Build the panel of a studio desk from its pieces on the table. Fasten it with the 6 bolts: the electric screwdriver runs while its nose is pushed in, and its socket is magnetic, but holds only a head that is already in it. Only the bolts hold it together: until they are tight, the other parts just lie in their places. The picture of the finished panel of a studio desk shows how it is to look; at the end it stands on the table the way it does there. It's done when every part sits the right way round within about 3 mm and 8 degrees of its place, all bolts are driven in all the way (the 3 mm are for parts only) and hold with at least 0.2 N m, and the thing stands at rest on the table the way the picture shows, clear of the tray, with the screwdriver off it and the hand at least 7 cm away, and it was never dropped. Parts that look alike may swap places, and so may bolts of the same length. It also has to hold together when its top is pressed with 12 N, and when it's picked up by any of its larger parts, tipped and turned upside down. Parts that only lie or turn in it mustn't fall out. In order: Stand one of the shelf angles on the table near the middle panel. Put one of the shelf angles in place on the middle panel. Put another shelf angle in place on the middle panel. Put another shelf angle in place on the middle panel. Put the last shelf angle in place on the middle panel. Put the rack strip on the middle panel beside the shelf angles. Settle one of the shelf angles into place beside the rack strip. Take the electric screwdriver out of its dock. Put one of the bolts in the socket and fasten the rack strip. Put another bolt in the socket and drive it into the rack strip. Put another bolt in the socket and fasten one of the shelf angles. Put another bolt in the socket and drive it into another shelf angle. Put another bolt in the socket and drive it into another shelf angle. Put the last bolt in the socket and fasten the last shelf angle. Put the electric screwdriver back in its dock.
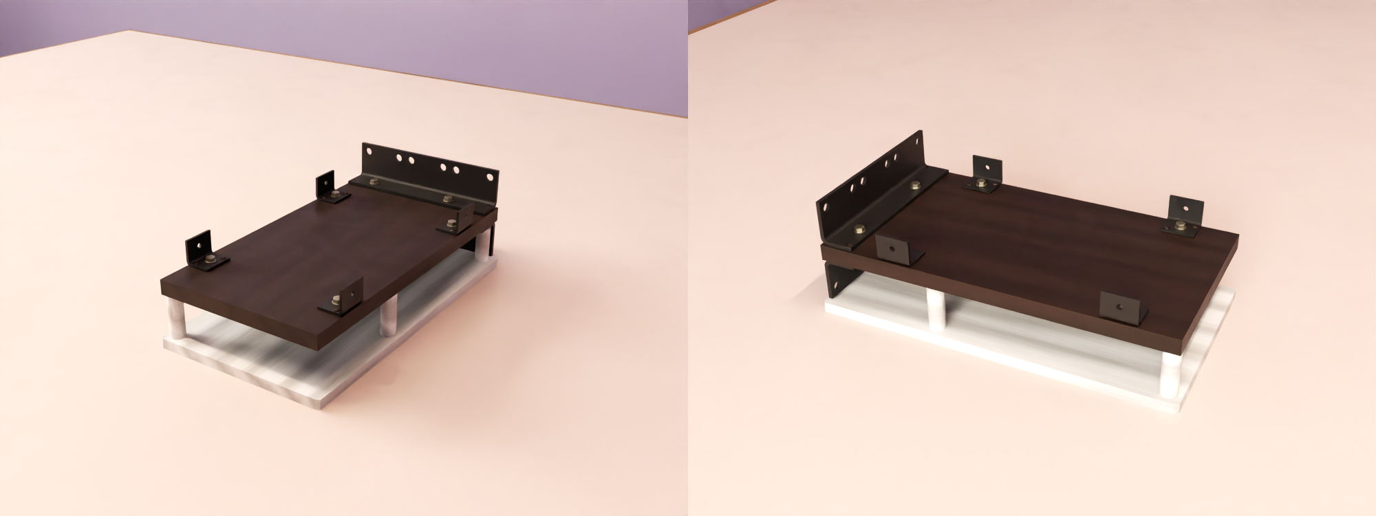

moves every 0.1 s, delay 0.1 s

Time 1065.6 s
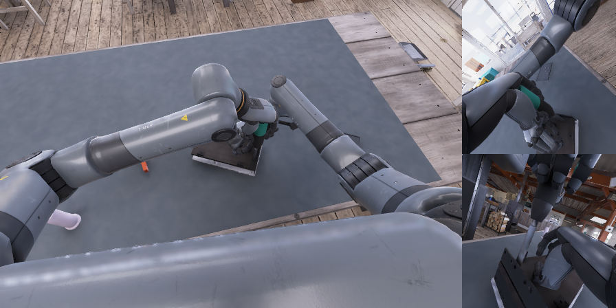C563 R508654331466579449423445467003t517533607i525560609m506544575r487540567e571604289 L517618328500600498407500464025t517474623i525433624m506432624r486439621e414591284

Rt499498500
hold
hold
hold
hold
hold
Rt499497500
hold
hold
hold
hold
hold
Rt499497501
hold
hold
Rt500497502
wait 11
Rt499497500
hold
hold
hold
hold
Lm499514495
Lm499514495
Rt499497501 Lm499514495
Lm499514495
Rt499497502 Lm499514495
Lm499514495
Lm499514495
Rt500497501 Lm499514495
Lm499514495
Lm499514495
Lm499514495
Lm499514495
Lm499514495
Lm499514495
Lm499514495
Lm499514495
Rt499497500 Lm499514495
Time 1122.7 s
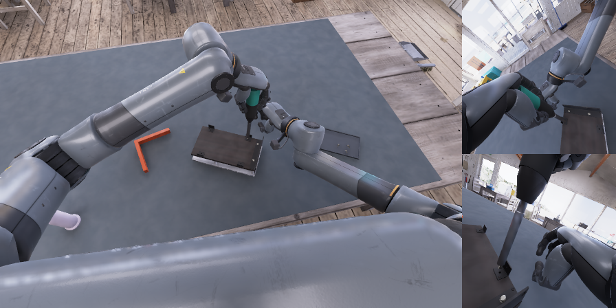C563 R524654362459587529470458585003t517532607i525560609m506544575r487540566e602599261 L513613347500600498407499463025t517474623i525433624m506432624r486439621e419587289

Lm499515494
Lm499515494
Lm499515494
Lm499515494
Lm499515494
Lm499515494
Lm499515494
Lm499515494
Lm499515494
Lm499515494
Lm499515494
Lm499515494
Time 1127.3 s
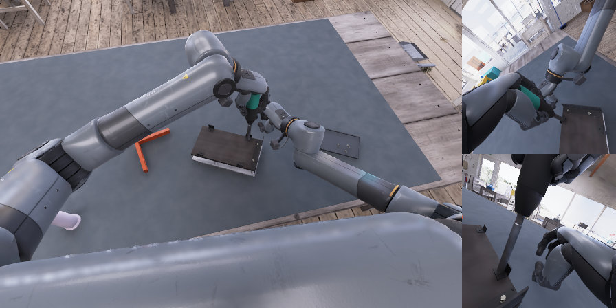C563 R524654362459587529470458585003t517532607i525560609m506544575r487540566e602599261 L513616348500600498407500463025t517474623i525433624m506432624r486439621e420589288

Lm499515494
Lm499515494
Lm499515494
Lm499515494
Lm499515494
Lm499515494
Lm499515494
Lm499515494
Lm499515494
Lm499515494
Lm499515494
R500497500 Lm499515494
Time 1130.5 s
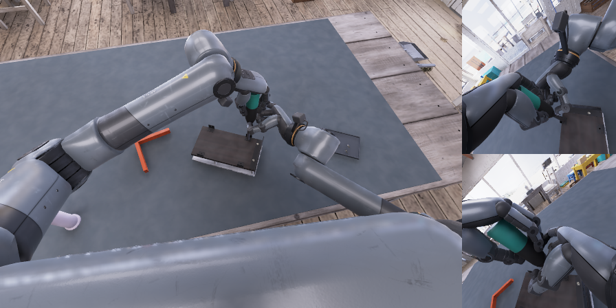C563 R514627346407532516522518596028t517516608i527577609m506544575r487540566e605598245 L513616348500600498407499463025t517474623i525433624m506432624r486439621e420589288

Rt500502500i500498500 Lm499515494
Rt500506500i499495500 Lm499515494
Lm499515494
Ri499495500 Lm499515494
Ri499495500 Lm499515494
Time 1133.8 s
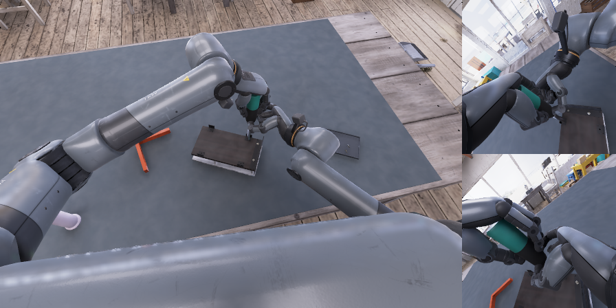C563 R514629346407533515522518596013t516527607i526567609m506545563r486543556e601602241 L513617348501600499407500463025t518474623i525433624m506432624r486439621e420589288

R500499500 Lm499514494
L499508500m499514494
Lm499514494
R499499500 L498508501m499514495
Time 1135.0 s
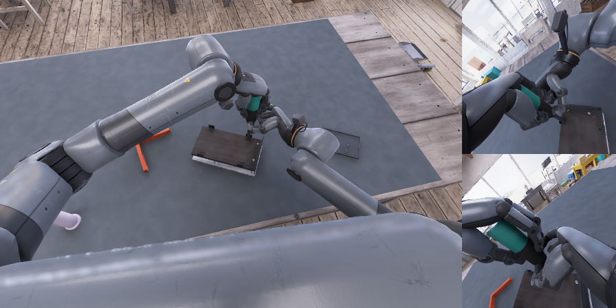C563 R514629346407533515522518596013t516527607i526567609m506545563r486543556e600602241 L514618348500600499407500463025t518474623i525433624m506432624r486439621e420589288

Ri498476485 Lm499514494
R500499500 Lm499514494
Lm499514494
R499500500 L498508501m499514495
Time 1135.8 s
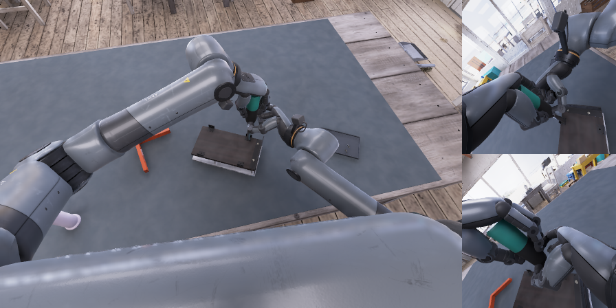C563 R514629346407533516523518596013t516527607i526567609m506545563r486543556e600603240 L513618348501600499407500463025t517474623i525433624m506432624r486439621e420589288

Lm499514494
L499508500m499514494
R500500500 Lm499514495
L499508501m499514495
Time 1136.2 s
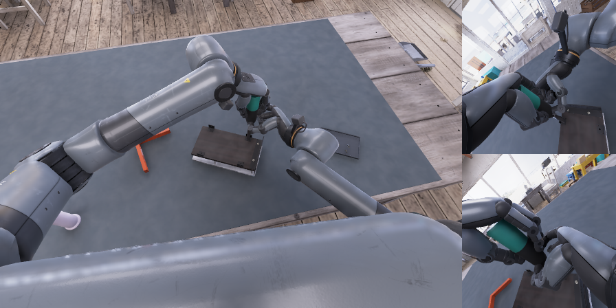C563 R514630346407533516522518596013t516527607i526567609m506545563r486543556e600603240 L513618348501600499407500463025t517474623i525433624m506432624r486439621e420589288

L499509501m499514495
R499501501 L499509501499501501500m499514495
Lm499514495
Lm499514495
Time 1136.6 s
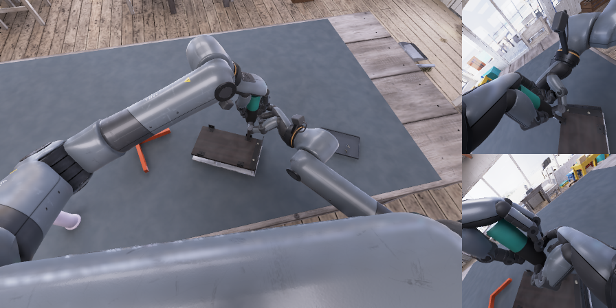C563 R514630346407533516522518596013t517527607i526567609m506545563r486543556e600603241 L514618348500600499407500463025t518474623i525433624m506432624r486439621e420589288

Lm499514495
Lm499514495
R499501500 Lm499514495
Lm499514495
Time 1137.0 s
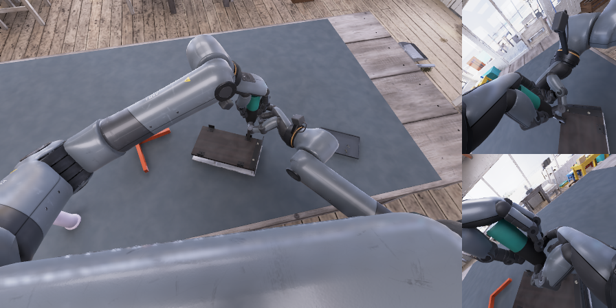C563 R514630346407533516523518596013t517527607i526567609m506545563r486543556e600603241 L514618348500600499407500463025t518474623i525433624m506432624r486439621e420589288

Lm499514495
Lm499514495
Lm499514495
Lm499514495
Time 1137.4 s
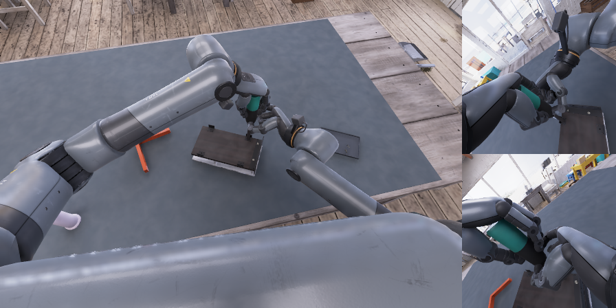C563 R514630346407533516523518596013t517527607i526567609m506545563r486543556e600603241 L514618348500600499407500463025t518474623i525433624m506432624r486439621e420589288

R499502500 Lm499514495
Lm499514495
R499501500 Lm499514495
Lm499514495
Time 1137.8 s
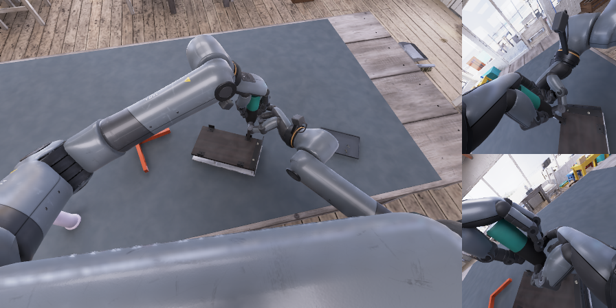C563 R514630346407533516523518596013t517527607i526567609m506545563r486543556e600603241 L514618348500600499407500463025t518474623i525433624m506432624r486439621e420589288

Lm499514495
R499502500 Lm499514495
Lm499514495
R499501500 Lm499514495
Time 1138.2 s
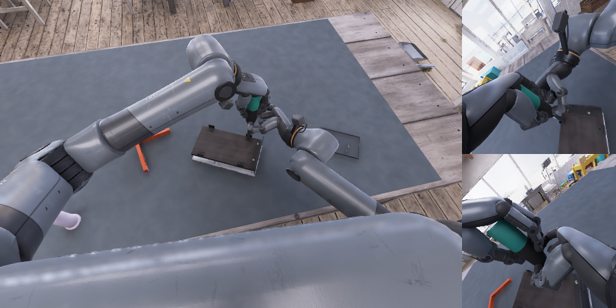C563 R514630346407533516523518596013t517527607i526567609m506545563r486543556e600603241 L514618348500600499407500463025t518474623i525433624m506432624r486439621e420589288

Lm499514495
R499502500 Lm499514495
Lm499514495
R499501500 Lm499514495
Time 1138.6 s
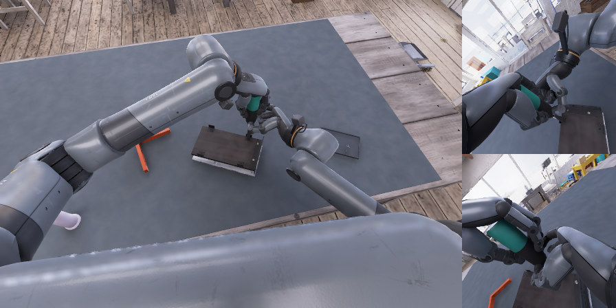C563 R514630346407533516523518596013t517527607i526567609m506545563r486543556e600603241 L514618348500600499407500463025t518474623i525433624m506432624r486439621e420589288

Lm499514495
R499502500 Lm499514495
Lm499514495
R499501500 Lm499514495
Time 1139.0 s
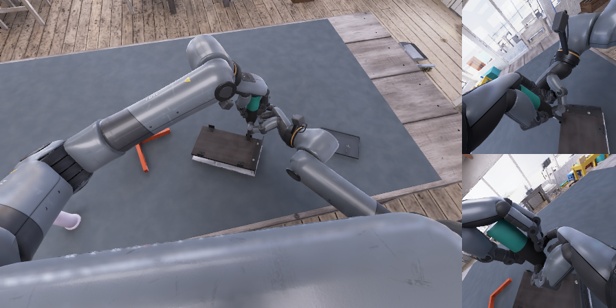C563 R514630346407533516523518596013t517527607i526567609m506545563r486543556e600603241 L514618348500600499407500463025t518474623i525433624m506432624r486439621e420589288

Lm499514495
R499502500 Lm499514495
Lm499514495
R499501500 Lm499514495
Lm499514495
R499502500 Lm499514495
Lm499514495
R499501500 Lt503461483m499514495
Lm499514495
R499502500 Lm499514495
Lm499514495
Rt503514495i499483491 Lm499514495
Rt501503499i500495498 Lm499514495
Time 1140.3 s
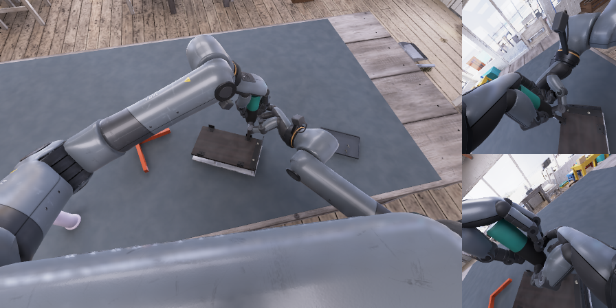C563 R514630346407533516523518596013t517527607i526567609m506545563r486543556e600603241 L514618348500600499407500463025t517474623i525433624m506432624r486439621e420589288

Rt500499500i500501500 Lm499514495
R499501500t500498500i500501500 Lm499514495
Rt500498500i500501500 Lm499514495
Rt500497500i500501500 Lm499514495
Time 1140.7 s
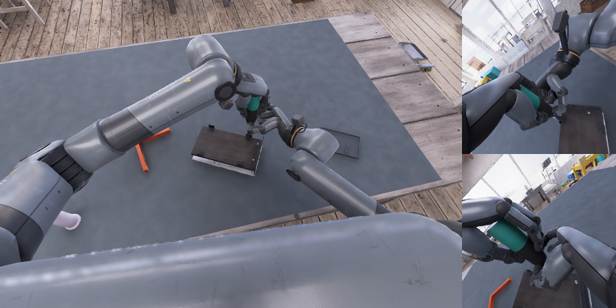C563 R514630346407533516522518596016t517525607i526570609m506545563r486543556e600603241 L514618348500600499407500463025t516473623i525433624m506431624r486439621e420589288

Rt500493501i501505500m500499503r500499502 Lm499515495
Rt500492501i501508500m500499507r500498506 Lm499515495
Ri501507499m500498507r500497507 Lt506462484m499515495
Rt500497500i500503500m500500506r500498506 Lt507462484m499516494
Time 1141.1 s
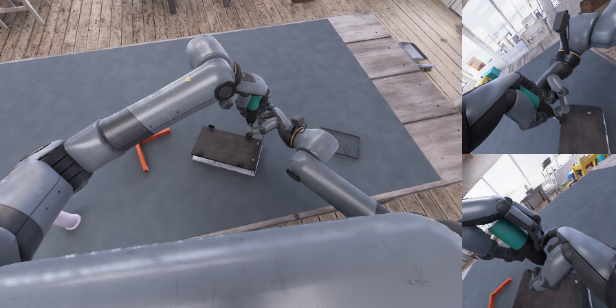C563 R514630346407533516522518596026t517517608i527577609m506543568r487541560e600603240 L514618348500600499407500463025t514473623i525433624m506431624r486439621e420589288

R503500501i500499500m500501505r500500505 Lm499516494
R512497500 Lm499516494
R520495497500501497500t501505499i500496500m500500503 Lm499516494
R520497495501504489500t500511500i499491500r500500501 Lt508462483m499516494
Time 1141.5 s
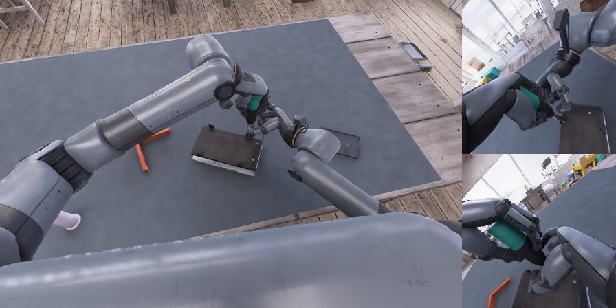C563 R518629346407533516523518596028t517516608i527577609m506544574r487540566e603600239 L514618348501600499407500463025t515473623i525433624m506431624r486439621e420589288

R515502494501508481500t501512500i499488500 Lm499516494
R507507494501510476500t500509500i499488500e474517479 Lm499516494
R501511495502511474500i499495500 Lm499515494
R498512496502512473500t500503500i500495500e465520490 Lm499515495
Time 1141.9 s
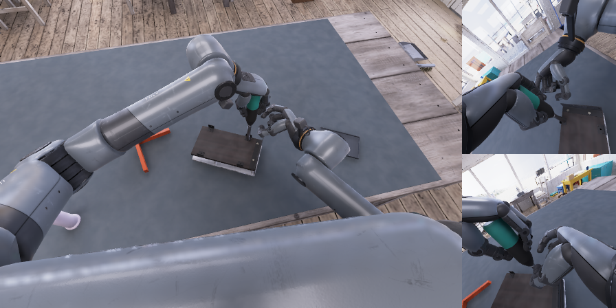C563 R523631343423558527538507592009t517528608i526564609m506543575r487540567e594606230 L514618348500600499407500463025t516473623i525433624m506431624r486439621e420589289

R498513496502512472500t500504500 Lt507462484m499515495
R498513497502511472500t500498499i499494498m500500499r500500499 Lm499515495
R496513497501511473500t501507495i499488493m500500497r500500497 Lm499515494
R495513496501511473500t502514492i498483490 Lm499515494
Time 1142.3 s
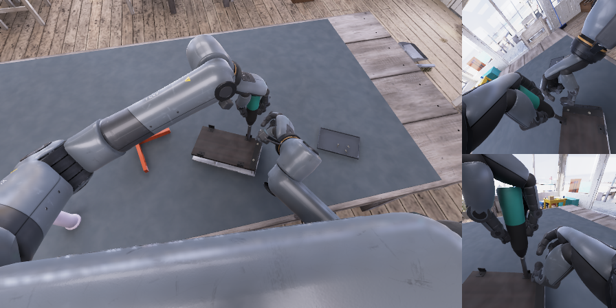C563 R523637341459582539552486584004t517530607i525559608m506543575r487540566e580613230 L514619348500600499407500463025t516473623i525433624m506431624r486439621e420589288

R495513496502511473500i499488493m500500497r500500497e474511513 Lm499515495
R496514496502511473500t499496503i501510506m500500502r500500502 Lm499515495
R497516497502511473500r500500503 Lm499515495
R496518497501511473500e477508524 Lm499515495
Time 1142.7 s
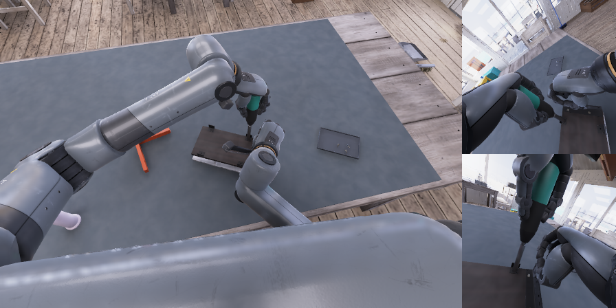C563 R523644339502589545555462574000t518537605i525554606m506543573r487540565e569617236 L514618348500600499407500463025t517473623i525433624m506431624r486439621e420589288

R496519498501510477500t500497502e485505531 Lm499515495
R498520500501506486500 Lm499515495
R500518500500502494500 Lm499515494
R500510500 Lm499515494
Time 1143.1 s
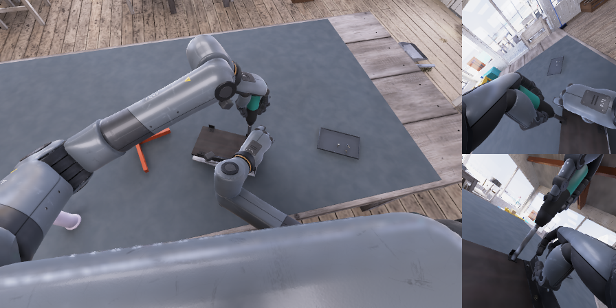C563 R522652338532584545550445567003t517532608i525560609m506543575r487540567e564618244 L514619348500600499407500463025t517473623i525433624m506431624r486439621e420589288

R500503501499500500500 Lm499515495
Lm499515495
Lm499515495
Lm499515495
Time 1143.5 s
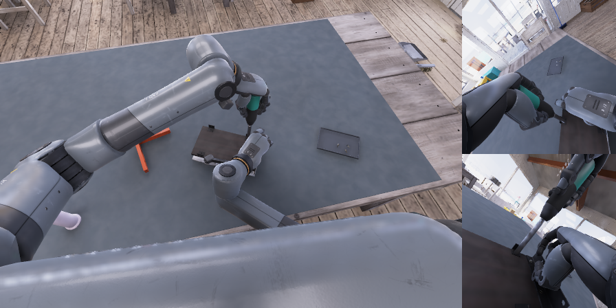C563 R522654338533584544550445567003t517532608i525560609m506543575r487540567e563618245 L514619348500600499407500463025t517473623i525433624m506431624r486439621e420589288

R501502500 Lm499515494
R501503500 Lt507462483m499515494
R500504501 Lm499515494
R500505501 Lm499515495
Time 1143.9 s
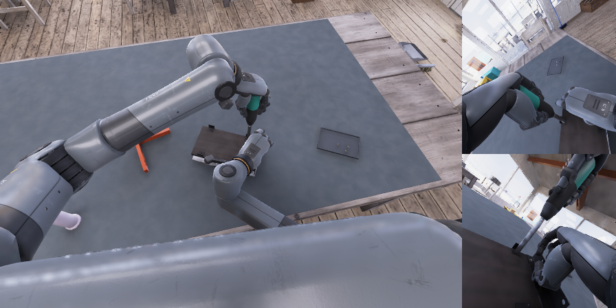C563 R522654338532584544550445567003t517533608i525560609m506543575r487540567e563618244 L514619348500600499407500463025t517473623i525433624m506431624r486439621e420589288

Lm499515495
Lm499515495
R501503502 Lm499515495
Rt500498501 Lm499515495
Rt500497501 Lm499515495
Lm499515495
Re494501494 Lm499515495
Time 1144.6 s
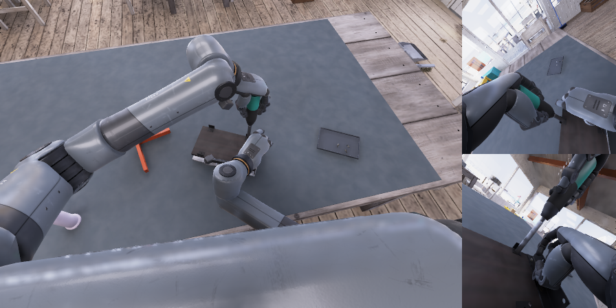C563 R522654338532584544550446567002t517534607i525560609m506543575r487540567e563618244 L514619348500600499407500463025t517473623i525433624m506431624r486439621e420589288

Lm499515495
R501504501 Lm499515495
Rt500497501 Lm499515495
Lm499515495
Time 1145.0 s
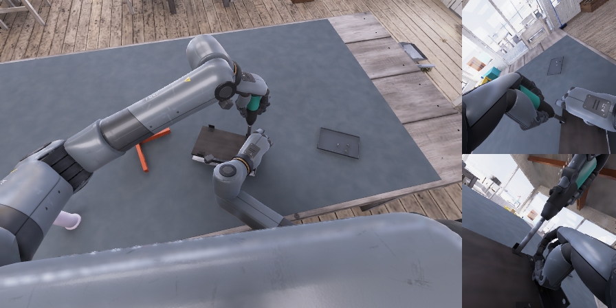C563 R522654338532584544550446567002t517533607i525560609m506543575r487540567e562618243 L514618348500600499407500463025t517473623i525433624m506432624r486439621e420589289

Rt501496502 Lm499515495
Lm499515494
Lm499515494
Lm499515495
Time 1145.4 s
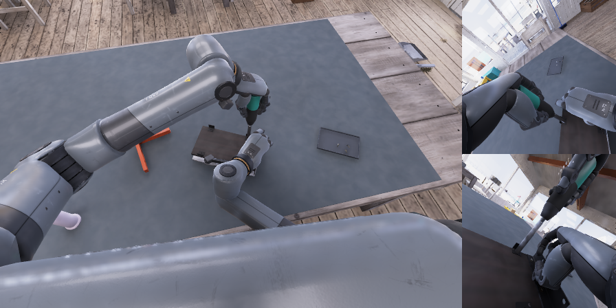C563 R522654338532584544550446567002t517533608i525560609m506543575r487540567e562618243 L514618348500600499407500463025t517473623i525433624m506432624r486439621e420589289

Lm499515495
Lm499515495
Lm499515495
Lm499515495
Rt501496501 Lm499515494
Lm499515494
Lm499515495
Lm499515495
Lm499515495
Rt500495501 Lm499515494
Lm499515494
Lm499515495
R500504501 Lm499515495
Rt500495502 Lm499515495
Lm499515494
Lm499515494
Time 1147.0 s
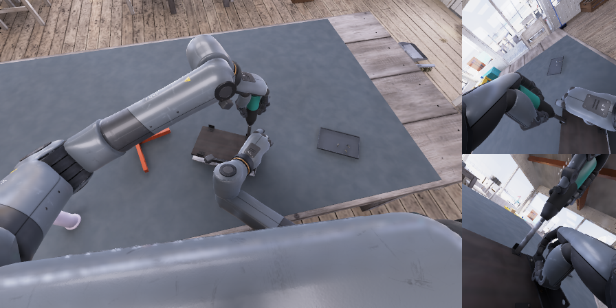C563 R522654338532584544550446567003t517532608i525560609m506543575r487540567e562618243 L514618348500600499407500463025t518473623i525433624m506432624r486439621e420589289

Lm499515495
Rt501495502 Lm499515495
Lm499515495
Lm499515494
Lm499515494
R500504501 Lm499515495
Lm499515495
Lm499515495
Lm499515494
Lm499515494
Lm499515494
Lm499515495
Lm499515495
Lm499515495
Rt500495502 Lm499515494
Lm499515494
Lt505462484m499515495
Lm499515495
Lm499515495
Rt501496502 L499508500m499515494
L499505500m499515494
Rt501496501 L499501500m499515494
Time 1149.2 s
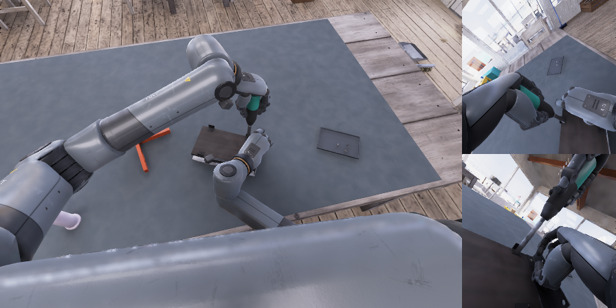C563 R522654338532584544550446567003t517532608i525560609m506543575r487540567e562618243 L513618348500600499407500463025t517473623i525433624m506432624r486439621e420589289

L499499500m499515494
L499497500m499515494
L499495500m499515494
L500489501t506461483m499515494
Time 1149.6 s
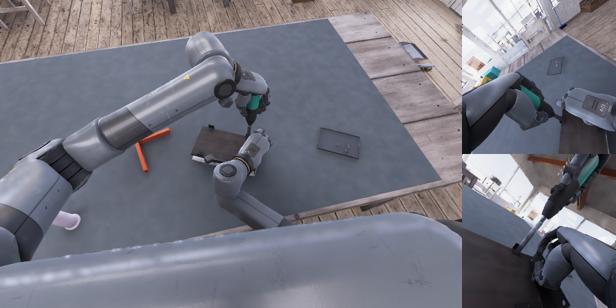C563 R522654338532584544550446568003t517532608i525560609m506543575r487540567e562618242 L513617348500600498407499463025t517474623i525433624m506432624r486439621e420589289

L502480502m499515494
R500500500 L503476504m499515494
R500491501e505499507 L504479510m499515494
R502480501501501500500t501498500e510499510 L504484512m499515494
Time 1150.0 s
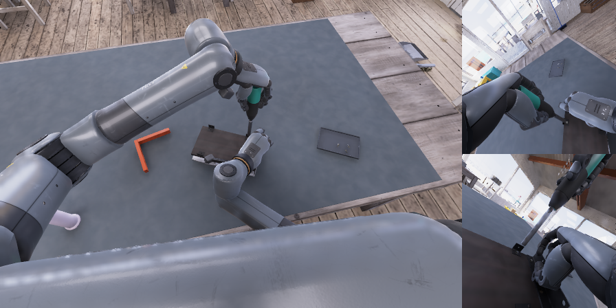C563 R522654338532584544550446568004t517531608i525560609m506543575r487540567e562618242 L514610349500600498407499463025t517474623i525433624m506432624r486439621e421586291

R510472501500503501500t500502499 L502492507m499515494
R518469500499505503500t499503499 L501497501m499515494
R526466500498507505500t499503499 Lm499515494
R533465500498508506500e502499489 Lm499515494
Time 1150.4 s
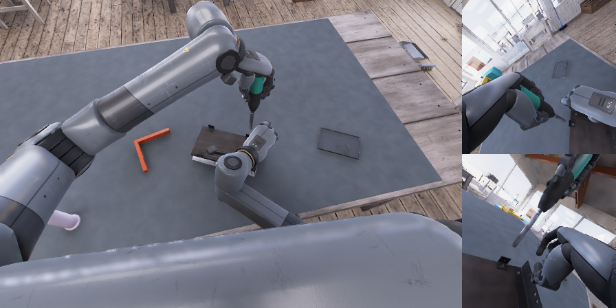C563 R528641338531586541555448565004t518531608i525560609m506543575r487540567e566618242 L515606352500600498407499463025t517474623i525433624m506432624r486439621e423583293

R536466500498509506500 Lm499515494
R537468499498509506500 Lm499515494
R538472499497509507500 L500499500m499515494
R541477499498510508500 L500499500m499515494
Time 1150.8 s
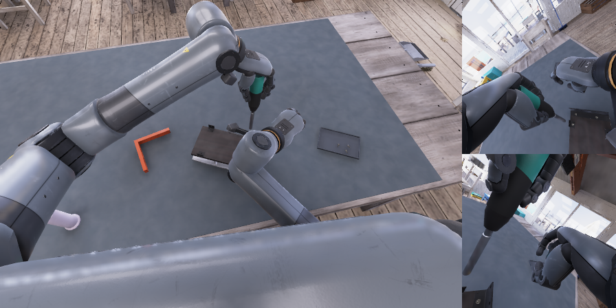C563 R544626338527590534568457559003t517532608i525560609m506543575r487540567e567617238 L515606352500600498407499463025t517474623i525433624m506432624r486439621e423584293

R544484500498512508500e502499498 Lm499515494
R547491501498512509500 Lm499515494
R548499501499512509500e509498500 Lm499515494
R547508501499512509500 Lm499515494
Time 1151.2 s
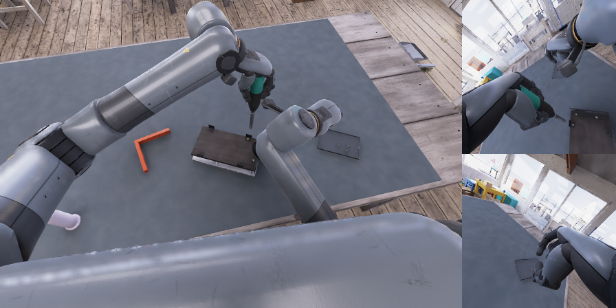C563 R563621338519594527583470548003t517532608i525560609m506543575r487540567e569617237 L515606352500600498407499463025t517474623i525433624m506432624r486439621e423584293

R545516501500511508500e506498495 Lm499515494
R542523501500510508500 Lm499515494
R538527500500510507500 Lm499515494
R535531500501509507500 Lm499515494
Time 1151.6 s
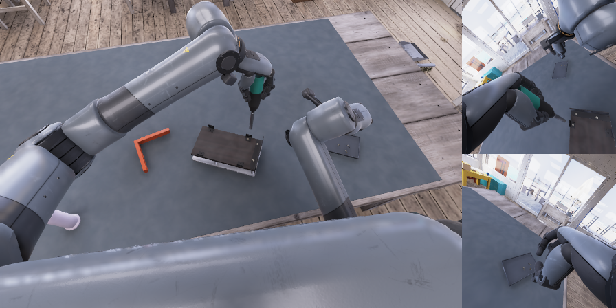C563 R582628339510596524592482534003t517532608i525560609m506543575r487540567e570616235 L515606352500600498407499463025t517474623i525433624m506432624r486439621e423584293

R532535500501508506500 Lm499515494
R530537500501508506500e503499496 Lm499515494
R530538499501508506500 Lm499515494
R529537498501507505500 Lm499515494
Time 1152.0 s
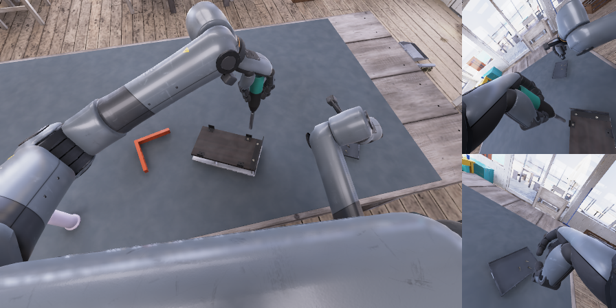C563 R597644339503597524597491521003t517532608i525560609m506543575r487540567e571616233 L515606352500600498407499463025t517474623i525433624m506432624r486439621e423584293

R527536499501507505500 Lm499515494
R523534500501506504500 Lm499515494
R515528500501504503500e504499502 Lm499515494
R507519499 Lm499515494
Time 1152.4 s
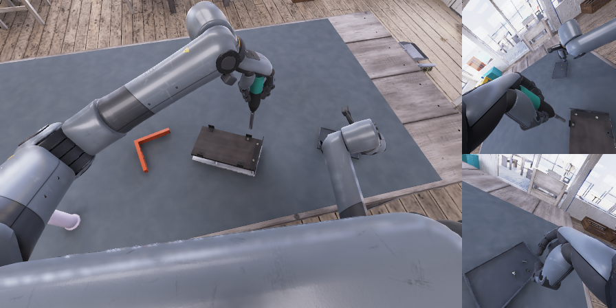C563 R607659339499597525599498512003t517532608i525560609m506543575r487540567e571616235 L515606352500600498407499463025t517474623i525433624m506432624r486439621e423583293

R503508499 Lm499515494
R500502499 Lm499515494
Lm499515494
Lm499515494
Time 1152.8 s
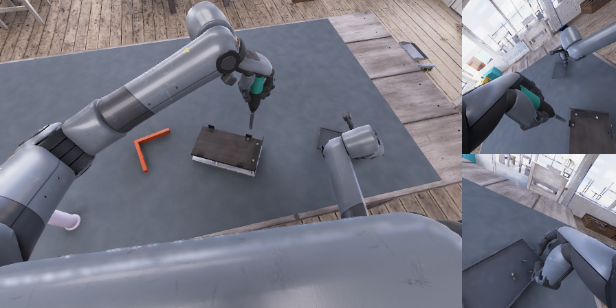C563 R609663339498597525599499511003t517532608i525560609m506543575r487540567e572616235 L515606352500600498407499463025t517474623i525433624m506432624r486439621e423584293

Lm499515494
Lm499515494
Lm499515494
Lm499515494
Lm499515494
Lm499515494
Lm499515494
Lm499515494
Lm499515494
Lm499515494
Lm499515494
Lm499515494
Lm499515494
Lm499515494
Lm499515494
Lm499515494
Lm499515494
Lm499515494
Lm499515494
Lm499515494
Lm499515494
Lm499515494
Lm499515494
Lm499515494
Lm499515494
Lm499515494
Lm499515494
Lm499515494
Lm499515494
Lm499515494
Lm499515494
Lm499515494
Lm499515494
R500500503 Lm499515494
R498503509500501500500 Lm499515494
R497505513 Lm499515494
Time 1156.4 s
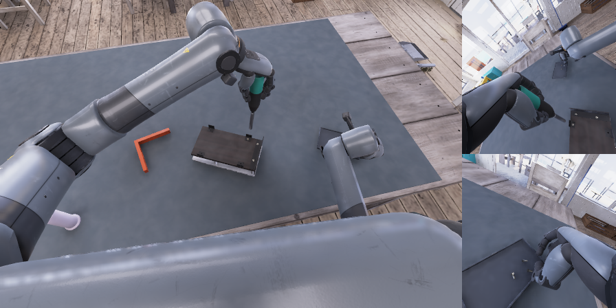C563 R609663340498597526599499511003t517532608i525560609m506543575r487540567e572616237 L515606352500600498407499463025t517474623i525433624m506432624r486439621e423584293

R497506513500501500500 Lm499515494
R498507510 Lm499515494
R499508504 Lm499515494
R500507500 Lm499515494
